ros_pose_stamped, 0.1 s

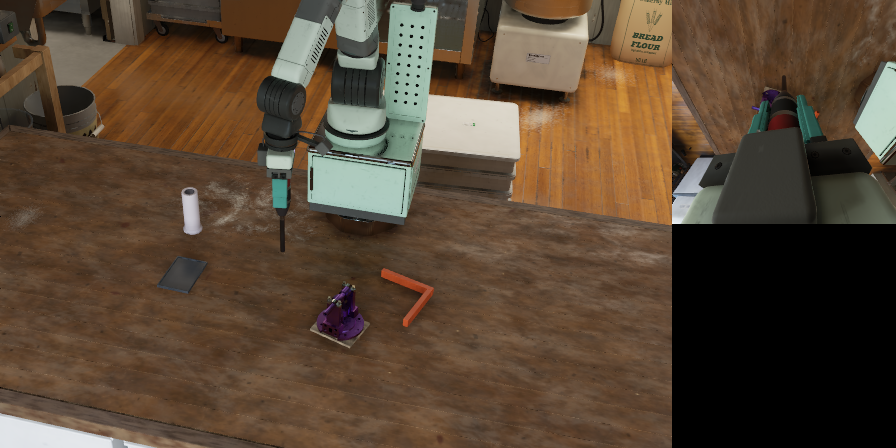R 388 -105 295, 0 -2 -100, -98 -19 0, 37. Camera 1693 292 1228, -79 -17 -59, -23 97 3
pose: {position: {x: 0.3880, y: -0.1051, z: 0.2948}, orientation: {x: 0.771, y: -0.637, z: 0.006, w: 0.005}}
gripper: {position: 0.0368}

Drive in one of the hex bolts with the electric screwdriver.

pose: {position: {x: 0.4116, y: -0.0545, z: 0.2958}, orientation: {x: 0.773, y: -0.634, z: 0.002, w: 0.004}}
gripper: {position: 0.0000}
